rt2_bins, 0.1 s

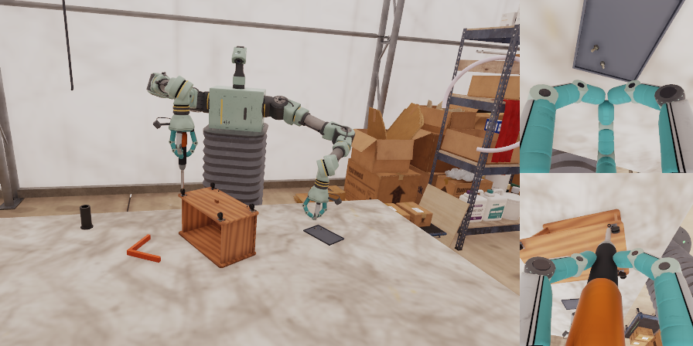R 631 -111 343, 4 3 -100, -100 -7 -4, 22, tips 0 -21 144, 16 8 144, -15 10 144. L 450 415 52, -1 -11 -99, 100 4 -2, 5, tips 0 10 133, 9 -5 133, -9 -6 132. Base. Camera 1869 270 705, -95 -7 -31, -9 99 6

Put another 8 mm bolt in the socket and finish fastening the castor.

0 128 128 128 128 128 128 242 128 128 128 128 128 128 128 128 128 128 128 124 129 128 130 246 128 128 128 128 128 128 128 128 128 128 128 128
